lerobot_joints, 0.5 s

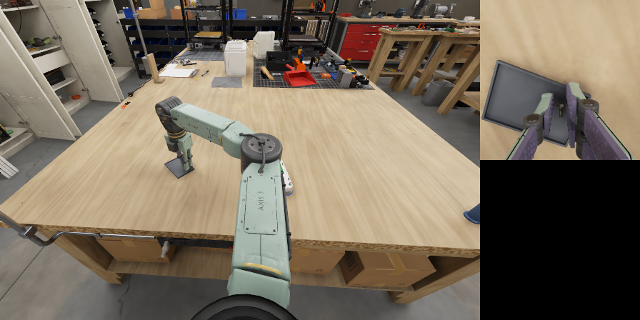R joints 10 93 -90 68 -90 90 81, 818 254 25, 4 -1 -100, -39 -92 -1, 14. Torso joints 587. Base. Camera 240 4 564, 75 3 -66, 5 -100 0
{"j1.pos": 10.1, "j2.pos": 92.9, "j3.pos": -90.2, "j4.pos": 67.7, "j5.pos": -89.6, "j6.pos": 90.3, "j7.pos": 80.8, "grip.pos": 12, "t1.pos": 586.9, "forward.pos": 0.0, "left.pos": 0.0, "turn_left.pos": 0.0}

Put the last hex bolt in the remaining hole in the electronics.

{"j1.pos": 11.2, "j2.pos": 93.9, "j3.pos": -92.3, "j4.pos": 73.3, "j5.pos": -93.6, "j6.pos": 88.2, "j7.pos": 86.9, "grip.pos": 12, "t1.pos": 586.8, "forward.pos": -0.1, "left.pos": 0.0, "turn_left.pos": 0.0}
